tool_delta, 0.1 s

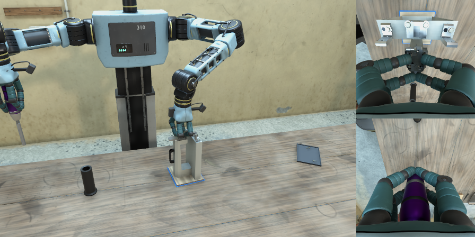R -500 348 746, 2 100 0, 22 -1 -98, 0, tips 20 -7 130, 19 5 131, -19 9 129, -19 -9 129. L 6 529 867, -7 100 0, 32 2 -95, 11, tips 19 14 108, 19 -13 109, -19 -6 107, -19 6 107. Base. Camera 709, 0 46 89, 100 0 0

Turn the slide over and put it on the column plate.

R500500499500500500500t499508496i500485492m500489495r500512495 L500500500500500500506t500503500i500496500m500497500r500503500 B500500500
